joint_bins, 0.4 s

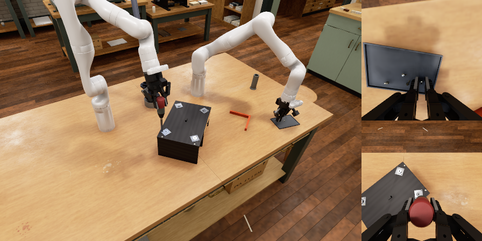R joints 10 -2 -30 112 17 53 131, 390 -142 318, 41 1 -91, 0 -100 -1, 36. L joints -25 51 2 80 -2 49 34, 568 574 33, 0 0 -100, -11 -99 0, 11. Camera 1112 -519 932, -62 42 -66, 54 84 2

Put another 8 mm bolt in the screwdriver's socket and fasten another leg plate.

128 128 128 128 128 128 128 77 127 124 128 128 128 131 128 34
